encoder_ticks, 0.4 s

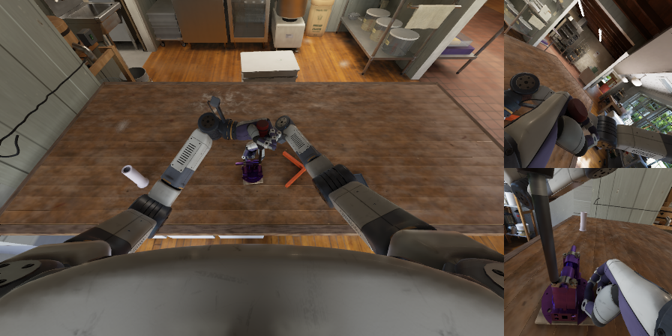R joints 46 3 -33 40 80 -86 -58, 531 7 24, -50 21 -84, 18 97 14, 0, tips 17 41 106, 19 50 107, 7 45 63, -10 43 56, -22 42 51. L joints 31 14 -33 90 111 -69 19, 441 -76 280, -75 -66 -2, -66 75 -1, 0, tips 16 -24 123, 20 -32 117, 7 -42 77, -10 -39 76, -22 -36 73. Torso joints 720. Base. Head 0 58. Camera 118 0 657, 53 0 -85, 0 -100 0
2566,2080,1667,2506,2954,1066,1384,0,17,41,106,19,50,107,7,45,63,-10,43,56,-22,42,51,2399,2202,1676,3066,3307,1261,2260,0,16,-24,123,20,-32,117,7,-42,77,-10,-39,76,-22,-36,73,720,0,0,2048,2049,2708

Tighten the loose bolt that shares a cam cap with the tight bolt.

2569,2078,1667,2500,2954,1066,1382,0,20,51,100,22,40,101,7,44,63,-10,43,56,-21,41,52,2396,2200,1676,3056,3308,1258,2251,0,17,-33,122,23,-22,110,7,-42,73,-10,-41,66,-21,-39,59,719,0,0,2048,2050,2709
